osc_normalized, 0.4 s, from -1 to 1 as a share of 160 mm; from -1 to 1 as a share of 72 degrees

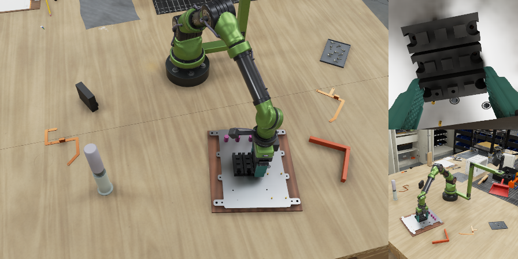R 484 110 40, 0 0 -100, -98 22 0, 76. Camera 1047 -240 1033, -59 15 -79, 24 97 0

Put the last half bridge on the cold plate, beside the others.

[0.000, 0.000, -0.034, 0.000, 0.000, 0.000, -0.41]
